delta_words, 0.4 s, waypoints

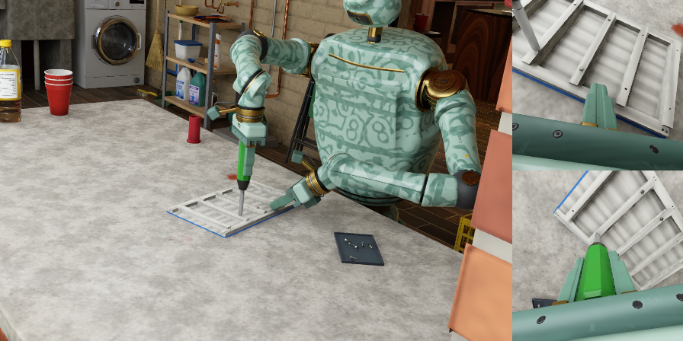R 18 513 1443, 0 100 1, -34 -1 94, 31. L 105 630 1508, -70 64 32, 42 0 91, 0. Base. Camera 1415, 3 34 94, 100 -9 0

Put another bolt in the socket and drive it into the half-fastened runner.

R down 6 tipaway 0 close 10 L down 3 near 1 tipaway 0 B500500500
